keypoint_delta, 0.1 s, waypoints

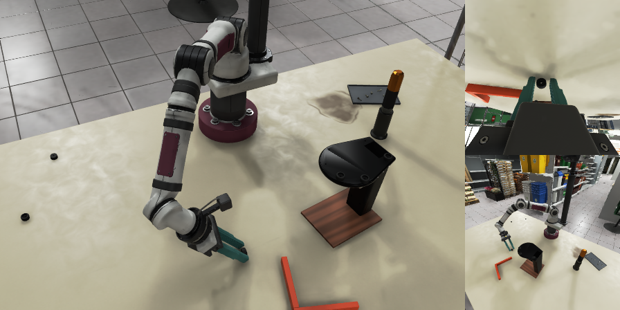R 36 856 587, 62 77 17, -26 0 97, 26. Camera 871, 2 69 72, 100 -2 0

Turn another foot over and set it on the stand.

R506494502487510496487510496
